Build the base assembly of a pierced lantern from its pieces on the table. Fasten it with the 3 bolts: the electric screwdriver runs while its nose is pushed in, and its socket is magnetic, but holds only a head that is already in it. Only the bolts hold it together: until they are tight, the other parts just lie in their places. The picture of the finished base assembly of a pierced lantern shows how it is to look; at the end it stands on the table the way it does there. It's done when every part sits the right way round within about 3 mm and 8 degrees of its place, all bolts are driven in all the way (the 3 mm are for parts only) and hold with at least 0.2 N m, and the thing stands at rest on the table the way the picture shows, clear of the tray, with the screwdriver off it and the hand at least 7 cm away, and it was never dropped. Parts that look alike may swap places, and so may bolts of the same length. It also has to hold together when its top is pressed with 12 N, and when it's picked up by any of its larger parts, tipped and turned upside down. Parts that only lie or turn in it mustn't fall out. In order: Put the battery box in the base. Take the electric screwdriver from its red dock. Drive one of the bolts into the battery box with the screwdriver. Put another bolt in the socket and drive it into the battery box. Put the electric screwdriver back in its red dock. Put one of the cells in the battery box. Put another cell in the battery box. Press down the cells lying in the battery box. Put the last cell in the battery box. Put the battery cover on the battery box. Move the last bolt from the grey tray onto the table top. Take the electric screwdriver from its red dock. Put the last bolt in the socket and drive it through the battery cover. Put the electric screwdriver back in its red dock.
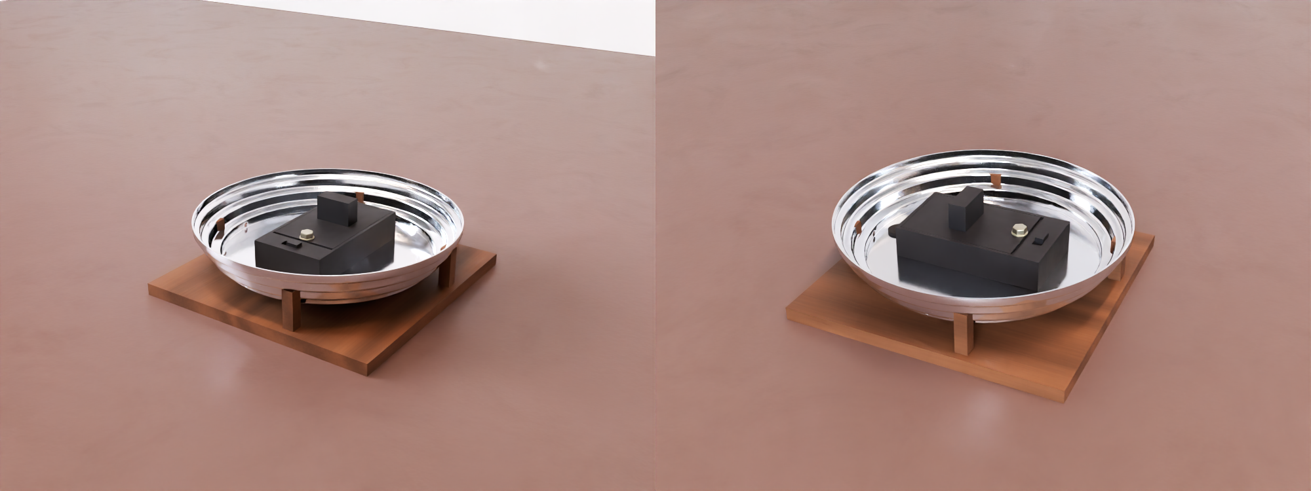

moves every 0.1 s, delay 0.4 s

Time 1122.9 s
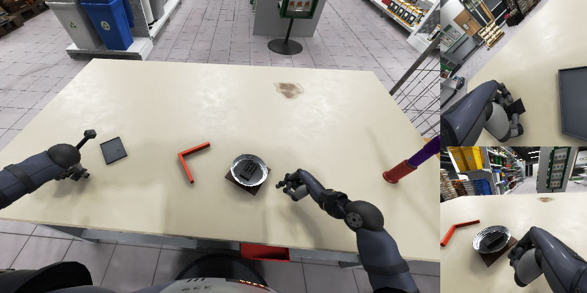C553 R548638311433573516514492599000t521544580i517547624m506543574r490540566l478539559e591622202 L372651331497600503594504466014t517474606i517432608m507456572r491459564l479459556e367579249

L500486504486509501500
L500489505480513500500
L501493505476516500500
L501496505475518499500
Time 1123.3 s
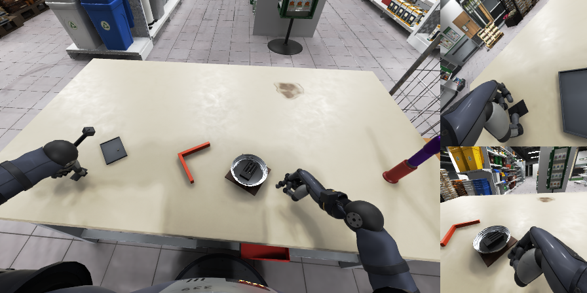C553 R548638311433573516514492599000t521544580i517547624m506543574r490540566l478539559e591622202 L372647331496600500593504464015t517474606i517432608m507456574r491459566l478459558e366577250

L500498504475520496500
L499498504476521494500
L499498504478521492500
L500498504479522490500
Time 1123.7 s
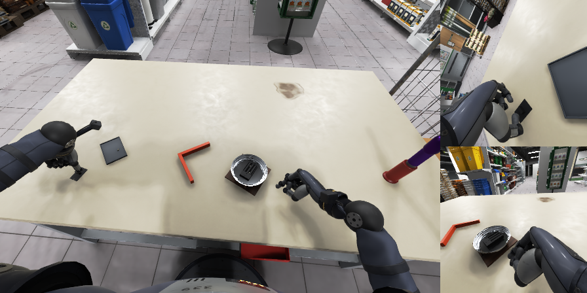C553 R548638311433573516514492599000t521544580i517547624m506543574r490540566l478539559e591622202 L372642332493595471584490446015t517474606i517432608m507456574r491459566l478460559e369580256

L500498504480523489500
L500498504482523487500
L500499503484523486500
L500499503486524485500
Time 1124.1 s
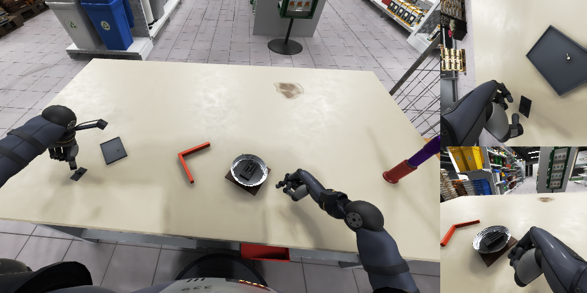C553 R548638311433573516514492599000t521544580i517547624m506543574r490540566l478539559e591622202 L372641333487579440558457431015t517474606i517432608m507456574r491459566l478460559e374583267

L500499502488524483500
L500498502490525482500
L500498503492525482500
L500497503494525482500
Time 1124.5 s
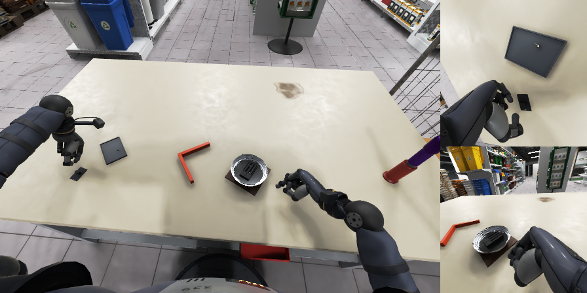C553 R548638311433573516514492599000t521544580i517547624m506543574r490540566l478539559e591622202 L372640333479566428526433430015t517474606i517432608m507456574r491459566l478460559e376584272

L500498502495525481500
L499498502497525480500
L499498501499525480500
L499498501501525480500
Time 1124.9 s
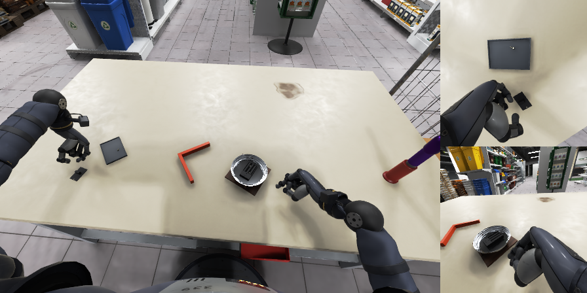C553 R548638311433573516514492599000t521544580i517547624m506543574r490540566l478539559e591622202 L371639335468563429476422442015t517474606i517432608m507456574r491459566l478460559e379584278

L499498501503525481500
L498498501505525481500
L497499501506525480500
L497500500507525480500
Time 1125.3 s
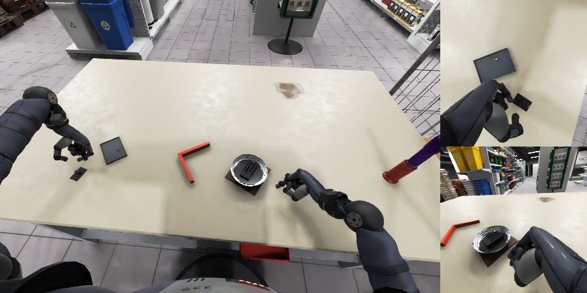C553 R548638311433573516514492599000t521544580i517547624m506543574r490540566l478539559e591622202 L371638336463572441435435461015t517474606i517432608m507456574r491459566l478460559e381583280

L498500500509524481500
L498499500510523481500
L497500499512523481500
L497501499513522482500
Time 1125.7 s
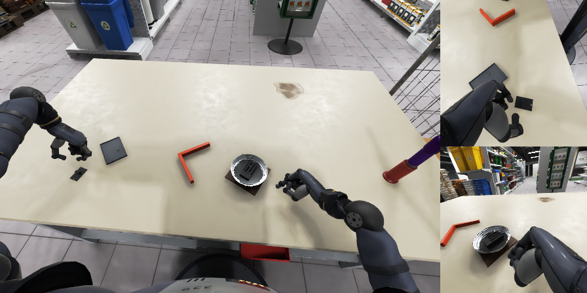C553 R548638311433573516514492599000t521544580i517547624m506543574r490540566l478539559e591622202 L370638337468587461409461487015t517474606i517432608m507456574r491459566l478460559e381582281

L497502499512520484500
L498502500511516486500
L498502500508511490500
L498501500505507495500
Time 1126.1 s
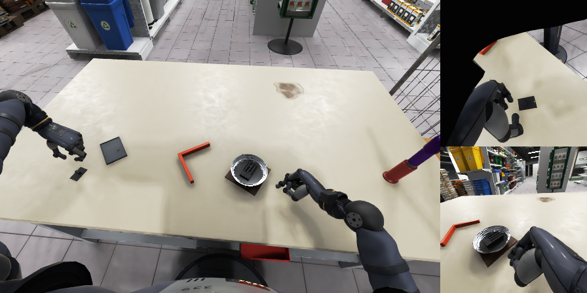C553 R548638311433573516514492599000t521544580i517547624m506543574r490540566l478539559e591622202 L369639338486598486402488515015t517474606i517432608m507456574r491459566l478460559e380582280

L499501500502503498500
hold
hold
hold
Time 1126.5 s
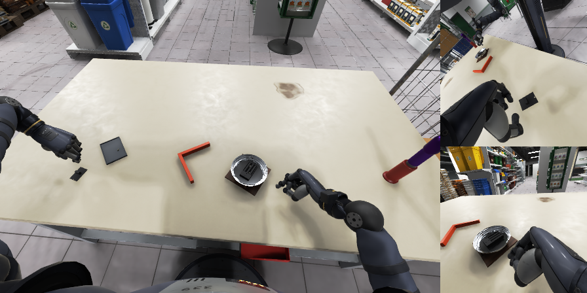C553 R548638311433573516514492599000t521544580i517547624m506543574r490540566l478539559e591622202 L369640339500600500405500532015t517474606i517432608m507456574r491459566l478460559e381582282

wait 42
L501501498
L503504494500501500500t500501500i500499500
L505510489
L507515485500502500500
L506518485e493505484
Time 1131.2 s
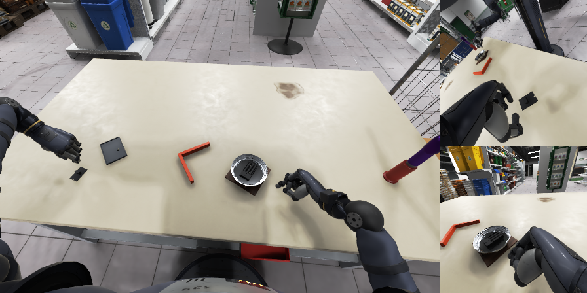C553 R548638311433573516514492599000t521544580i517547624m506543574r490540566l478539559e591622202 L369640339500600500406500533015t517474606i517432608m507456574r491459566l478460559e381582282

L504518490
L502515495500500499500
L501510499
L500506500
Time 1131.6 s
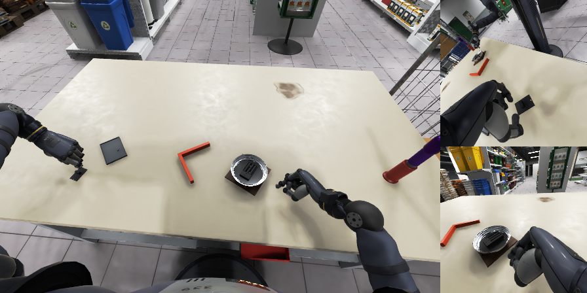C553 R548638311433573516514492599000t521544580i517547624m506543574r490540566l478539559e591622202 L371645333500600500406500535016t517475606i517431608m506456574r491459566l478460559e378585275

hold
hold
Lt500495500i500505500
hold
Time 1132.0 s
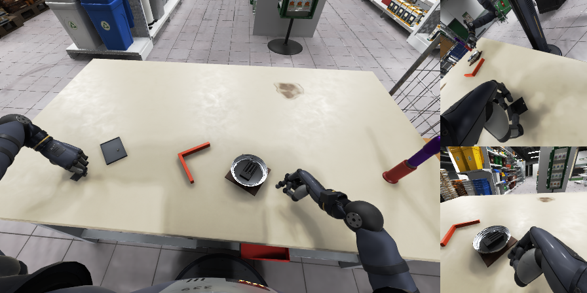C553 R548638311433573516514492599000t521544580i517547624m506543574r490540566l478539559e591622202 L372651331501600500406501535016t517475606i517431608m506456574r491459566l478460559e379587274

Li500505500
Li500505500
Lt500499500i500505500
Lt500499500i500505500
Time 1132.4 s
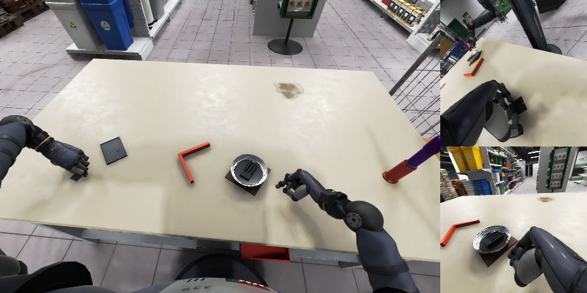C553 R548638311433573516514492599000t521544580i517547624m506543574r490540566l478539559e591622202 L372651331501600500406501535013t517473606i517433608m507456574r491459566l478460559e379587274

Lt500497500i500501500
Lt500499500i500502499
Lt501499499m500500497r500500497l501500498
Lt501498499i501504498
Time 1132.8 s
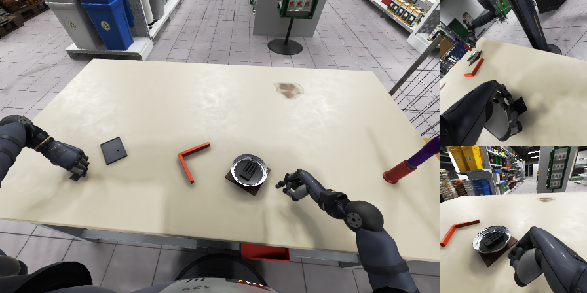C553 R548638311433573516514492599000t521544580i517547624m506543574r490540566l478539559e591622202 L372651331501600500406501535007t517470606i518439608m507456574r491459566l478460559e379587274

Lm500500497l501500497
L501498500t500498499m500500497r499500497
L501494500m500500497l500500498
L501488500m500500497
L501485500r500499498l500499498
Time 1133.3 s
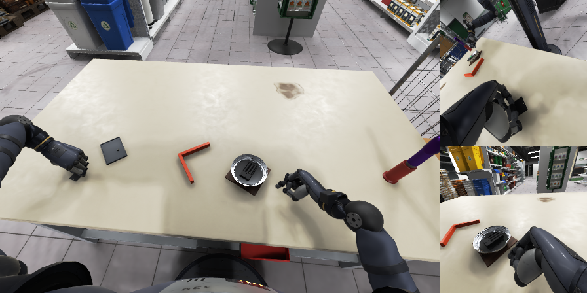C553 R548638311433573516514492599000t521544580i517547624m506543574r490540566l478539559e591622202 L372651331501600500406501535006t518469606i518440608m507456571r491459564l479460557e379587274

L500486499
L499489499
hold
L500498501
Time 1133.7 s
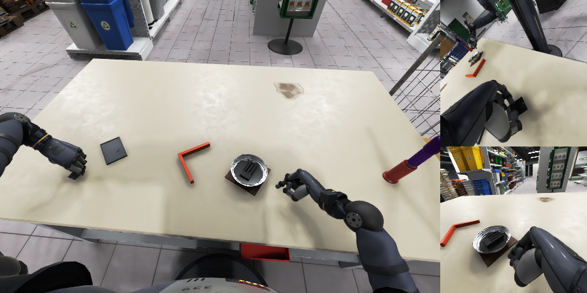C553 R548638311433573516514492599000t521544580i517547624m506543574r490540566l478539559e591622202 L373648332501600500406501535005t518468606i518440608m507456568r490460561l479460555e378586273

hold
L500500500
hold
hold
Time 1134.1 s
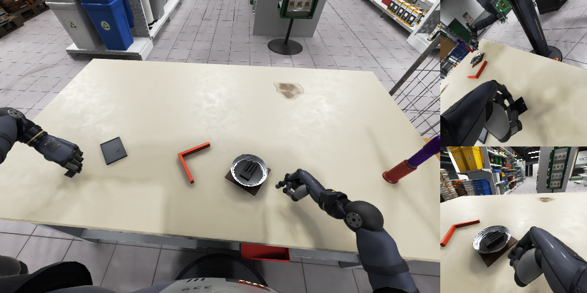C553 R548638311433573516514492599000t521544580i517547624m506543574r490540566l478539559e591622202 L372644331501600500406501535005t518468606i518440608m507456567r490459560l479459554e376584272

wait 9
Lt499499499
hold
hold
hold
hold
hold
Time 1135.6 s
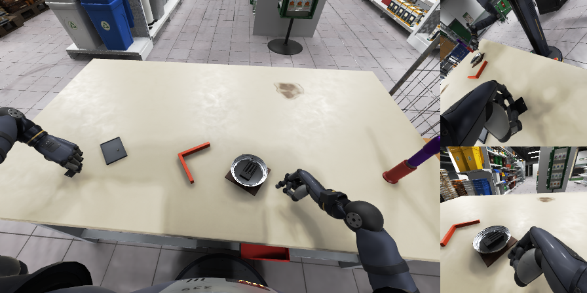C553 R548638311433573516514492599000t521544580i517547624m506543574r490540566l478539559e591622202 L372644331501600500406501535005t518468606i518440608m507456567r490459560l479459554e377584272

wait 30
L502499500
L506496500
L512492500
L522488500
L531486500
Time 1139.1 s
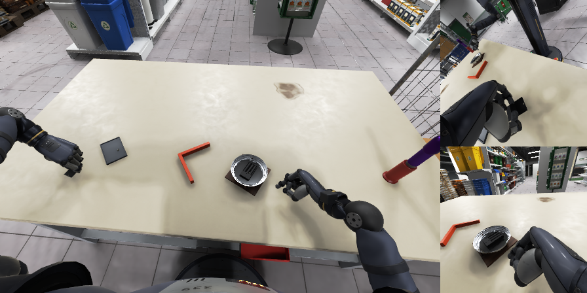C553 R548638311433573516514492599000t521544580i517547624m506543574r490540566l478539559e591622202 L372644331501600500406501535005t518469606i518440608m507456567r490459560l479459554e377584272

L541486501
L548486503
L551488503
L552490503
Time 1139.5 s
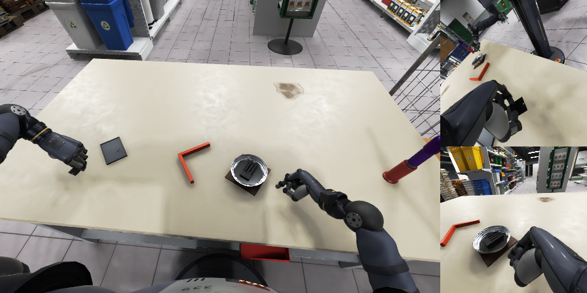C553 R548638311433573516514492599000t521544580i517547624m506543574r490540566l478539559e591622202 L382639331500600500406500535005t518469606i518440608m507456567r490459560l479459554e375584268

L553492502499501499500e506507506
L553492502
L553493502500500499500
L552494503
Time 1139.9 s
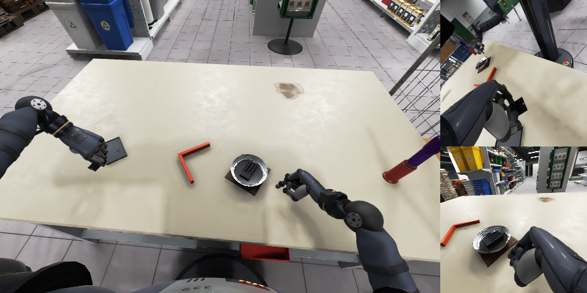C553 R548638311433573516514492599000t521544580i517547624m506543574r490540566l478539559e591622202 L403634332500600500406500535005t518468606i518440608m507456567r490459560l479459554e376587268

L551496503
L551496505500500499500
L552497506
L553496507500500499500
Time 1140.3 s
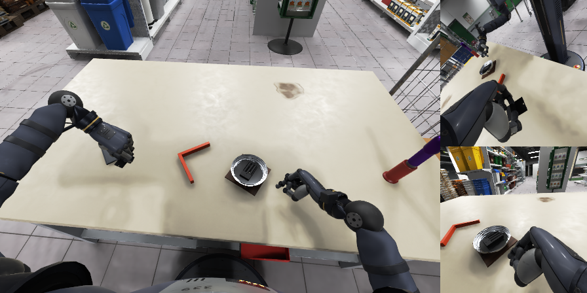C553 R548638311433573516514492599000t521544580i517547624m506543574r490540566l478539559e591622202 L424631333501600499407501536005t518468606i518440608m507456567r490459560l479459554e379590271

L553496506
L553496504
L552496503501500499500
L551497503
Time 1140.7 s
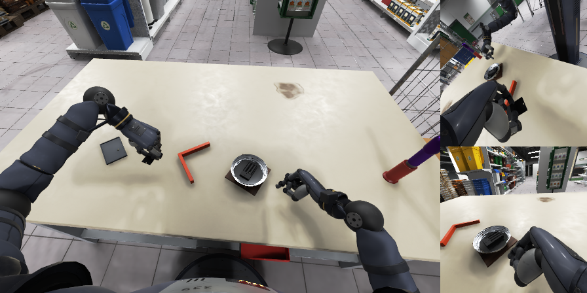C553 R548638311433573516514492599000t521544580i517547624m506543574r490540566l478539559e591622202 L449629335501600499407502536005t517468606i518440608m507456567r490459560l479459554e390597281

L551499503500500499500
L550500503
L549501502
L550503502
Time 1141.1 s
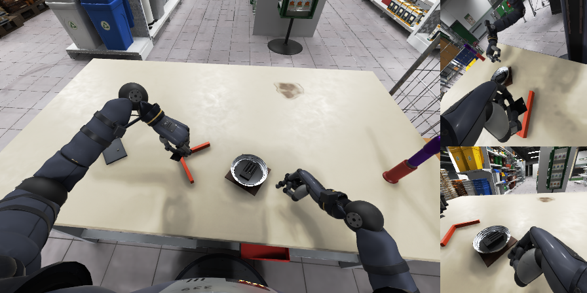C553 R548638311433573516514492599000t521544580i517547624m506543574r490540566l478539559e591622202 L472628337502600499407502536005t517468606i518440608m507456567r490459560l479459554e403601290

L552503503
L553505504
L551507504
L547510502501501499500
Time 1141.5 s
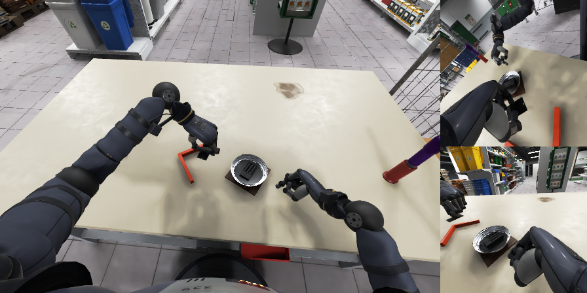C553 R548638311433573516514492599000t521544580i517547624m506543574r490540566l478539559e591622202 L494628338502600498407503536005t517468606i518440608m507456567r490459560l479459554e419603298

L540512501
L532513500
L522510500
L513506501
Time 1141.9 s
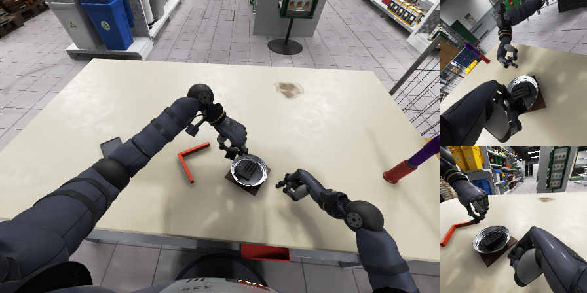C553 R548638311433573516514492599000t521544580i517547624m506543574r490540566l478539559e591622202 L516632339503600499407503537005t517468606i518440608m507456567r490459560l479459554e436603302

L505503501
hold
Lt500499499
hold
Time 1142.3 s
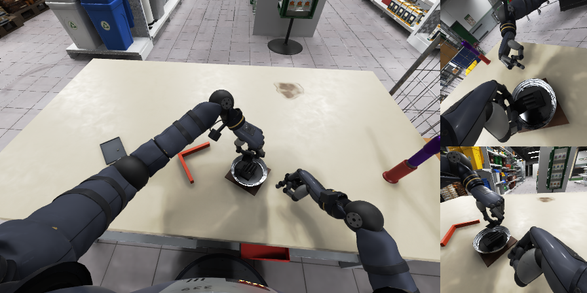C553 R548638311433573516514492599000t521544580i517547624m506543574r490540566l478539559e591622202 L527636339503600499407503537005t517468606i518440608m507456567r490459560l479459554e445603303

hold
hold
hold
hold
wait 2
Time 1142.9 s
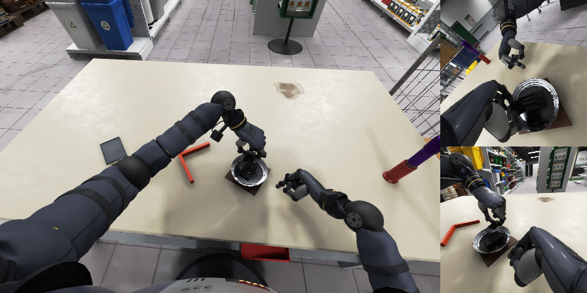C553 R548638311433573516514492599000t521544580i517547624m506543574r490540566l478539559e591622202 L527636339503600499407503537005t518468606i518440608m507456567r490459560l479459554e445603303

hold
hold
Lt500499500
hold
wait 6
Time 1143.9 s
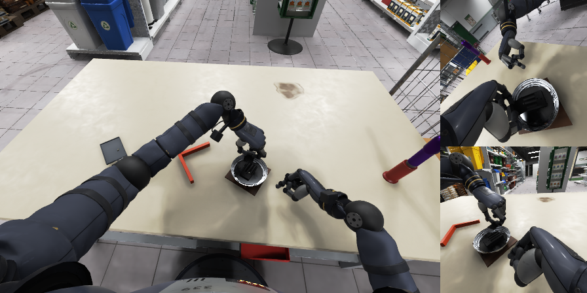C553 R548638311433573516514492599000t521544580i517547624m506543574r490540566l478539559e591622202 L527636339503600499407503537005t518469607i518440608m507456567r490459560l479459554e445603303

hold
hold
hold
hold
hold
hold
Lt500498499
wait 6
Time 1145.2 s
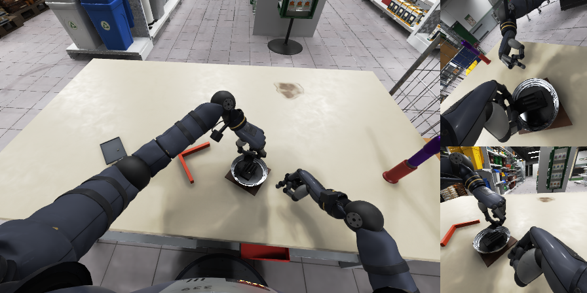C553 R548638311433573516514492599000t521544580i517547624m506543574r490540566l478539559e591622202 L527636339503600499407503537005t518468607i518440608m507456567r490459560l479459554e445603303

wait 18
Lt500498498
hold
hold
Lt500499499i500504499
hold
hold
hold
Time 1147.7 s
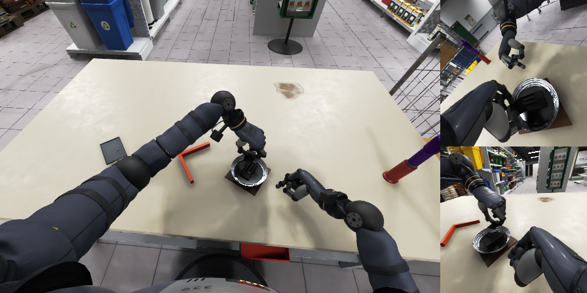C553 R548638311433573516514492599000t521544580i517547624m506543574r490540566l478539559e591622202 L527636339503600499407503537005t518468606i518439608m507456567r490459560l479459554e445603303

hold
hold
hold
hold
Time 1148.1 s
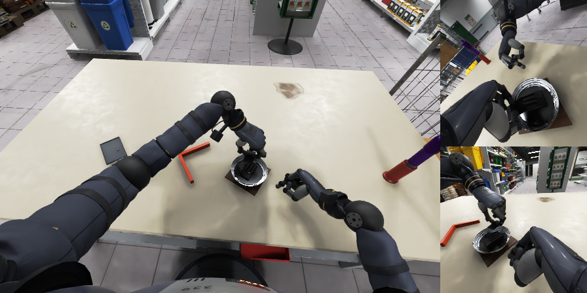C553 R548638311433573516514492599000t521544580i517547624m506543574r490540566l478539559e591622202 L527636339503600499407503537005t518468606i518439609m507456567r490459560l479459554e445603303

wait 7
Li501504498
hold
hold
hold
hold
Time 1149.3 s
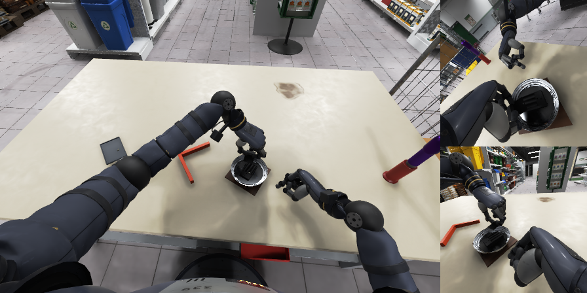C553 R548638311433573516514492599000t521544580i517547624m506543574r490540566l478539559e591622202 L527636339503600499407503537005t518468606i518439609m507456567r490459560l479459554e445603303

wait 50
Lt499500500
hold
hold
Lt500499499
Li501504498
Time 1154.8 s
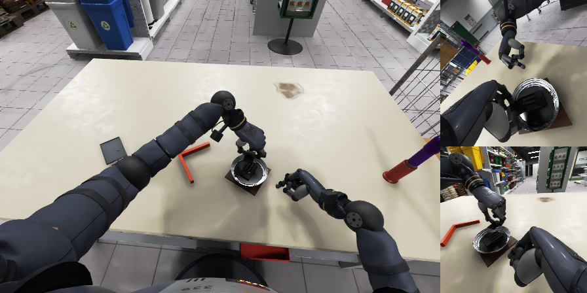C553 R548638311433573516514492599000t521544580i517547624m506543574r490540566l478539559e591622202 L527636339503600499407503537005t518468606i518440608m507456567r490459560l479459554e445603303

hold
hold
Li500504498
hold
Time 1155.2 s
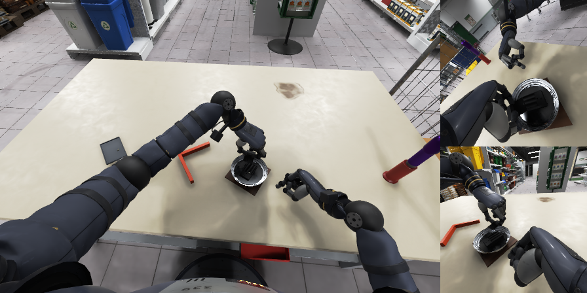C553 R548638311433573516514492599000t521544580i517547624m506543574r490540566l478539559e591622202 L527636339503600499407503537006t517469607i518440608m507456567r490459560l479459554e445603303

hold
hold
hold
hold
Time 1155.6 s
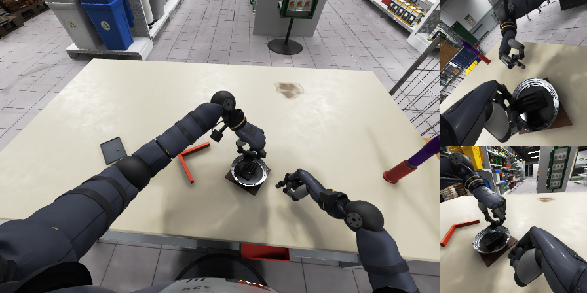C553 R548638311433573516514492599000t521544580i517547624m506543574r490540566l478539559e591622202 L527636339503600499407503537005t517469607i518440608m507456567r490459560l479459554e445603303

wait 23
L500500499
L500501497499502500500
L501503494499505500500
L502506489500509499500
L501508485499513499500t500498499
L500510486499513500500
L501510488500511500500
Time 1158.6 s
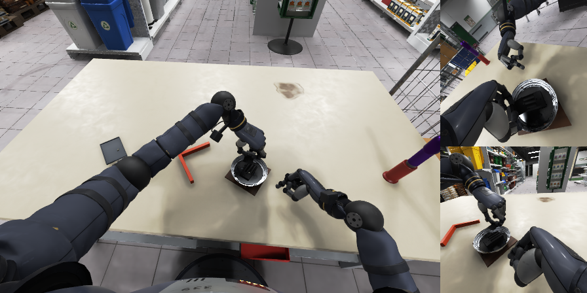C553 R548638311433573516514492599000t521544580i517547624m506543574r490540566l478539559e591622202 L527637338503600498408504539005t517469607i518440608m507456567r490459560l479459554e445603303

L501508492500507500500
L500505497
L499503499
hold
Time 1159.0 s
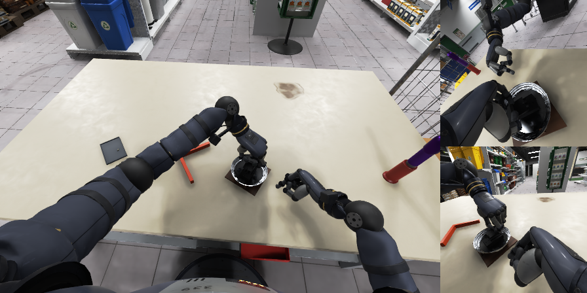C553 R548638311433573516514492599000t521544580i517547624m506543574r490540566l478539559e591622202 L528640333503600497416504554005t518469607i518440608m507456567r490459560l479459554e447604302

hold
hold
hold
hold
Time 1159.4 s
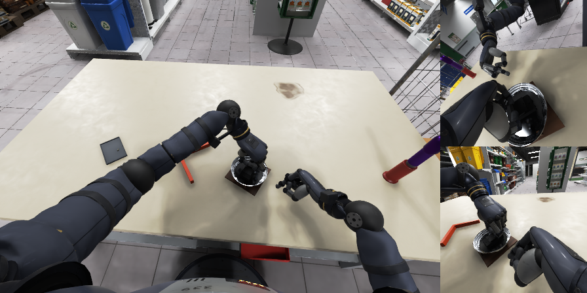C553 R548638311433573516514492599000t521544580i517547624m506543574r490540566l478539559e591622202 L528643331503600497418505558005t518468607i518440608m507456567r490459560l479459554e448604302

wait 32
Lt499498498
hold
hold
hold
hold
hold
hold
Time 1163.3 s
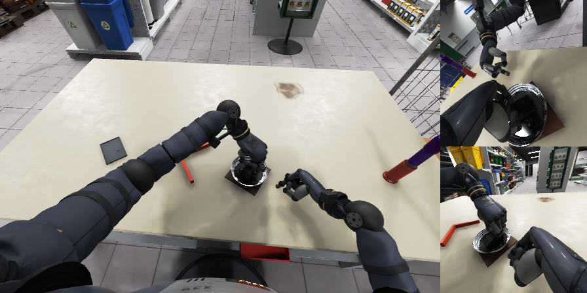C553 R548638311433573516514492599000t521544580i517547624m506543574r490540566l478539559e591622202 L528643331503600497418505558005t517468606i518440608m507456567r490459560l479459554e448604302

hold
hold
hold
hold
hold
hold
Lt500499499
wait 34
Li501504498
hold
hold
hold
hold
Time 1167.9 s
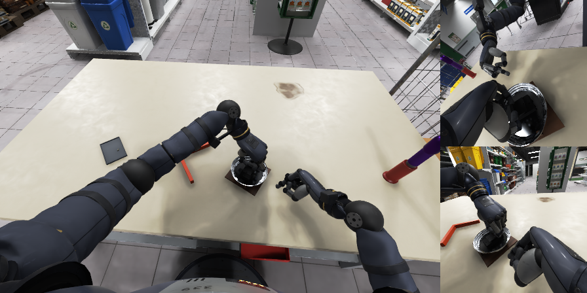C553 R548638311433573516514492599000t521544580i517547624m506543574r490540566l478539559e591622202 L528643331503600497418505558005t517468606i518440608m507456567r490459560l479459554e448604302

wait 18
Lt501498499
hold
hold
hold
hold
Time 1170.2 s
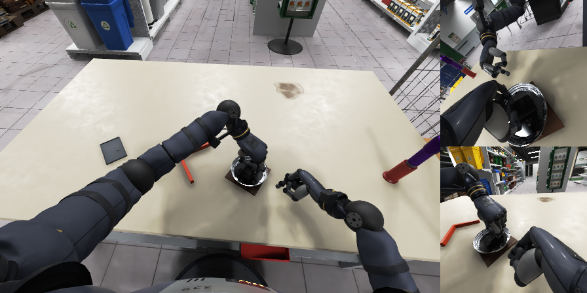C553 R548638311433573516514492599000t521544580i517547624m506543574r490540566l478539559e591622202 L528643331503600497418505558005t517468606i518440608m507456567r490459560l479459554e448604302

hold
hold
hold
hold
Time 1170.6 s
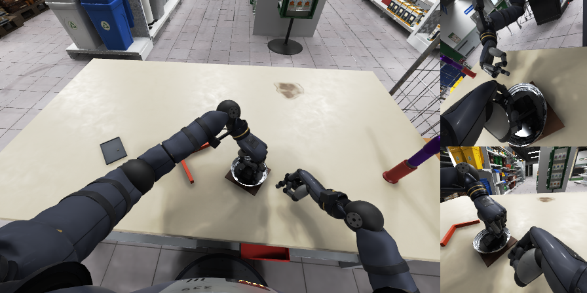C553 R548638311433573516514492599000t521544580i517547624m506543574r490540566l478539559e591622202 L528643331503600497418505558005t518468607i518440608m507456567r490459560l479459554e448604302

L500501499
L499502499
hold
L500501500
Lt499498499
L501501499
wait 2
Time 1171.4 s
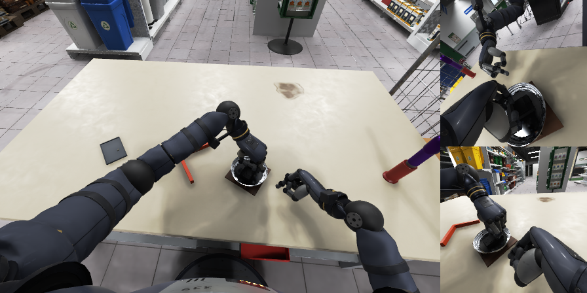C553 R548638311433573516514492599000t521544580i517547624m506543574r490540566l478539559e591622202 L528643331504600497418505558005t518468607i518440608m507456567r490459560l479459554e448605301

hold
hold
hold
hold
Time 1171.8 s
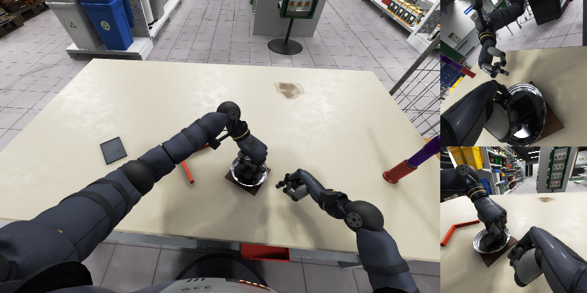C553 R548638311433573516514492599000t521544580i517547624m506543574r490540566l478539559e591622202 L528643331503600497418505558005t517468607i518440608m507456567r490459560l479459554e448605301

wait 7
Li500503499
hold
Lt500498498
hold
Li501504498
hold
Lt500499499
hold
